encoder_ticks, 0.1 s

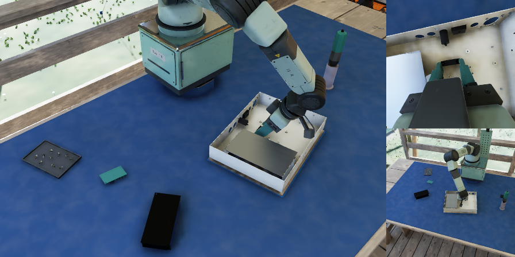R joints 22 70 36 97 -45 63 -154, 377 -22 33, -49 -11 -86, -23 97 0, 41. Camera 876 -760 830, -55 49 -68, 67 74 0
2300,2848,2460,3156,1534,2764,294,41

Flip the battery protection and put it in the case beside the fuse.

2300,2844,2463,3154,1538,2769,292,41
